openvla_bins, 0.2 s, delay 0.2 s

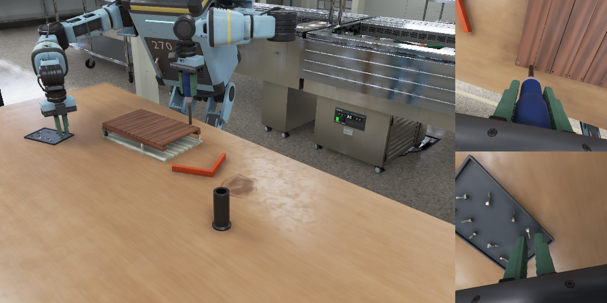R -595 -74 1503, 1 89 45, 83 -25 50, 12. L -131 -204 1394, 1 90 44, -80 -26 54, 34. Base. Camera 619, 0 -90 -44

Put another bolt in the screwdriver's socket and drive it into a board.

128 128 128 128 128 128 28 128 130 129 128 128 128 47 128 128 128
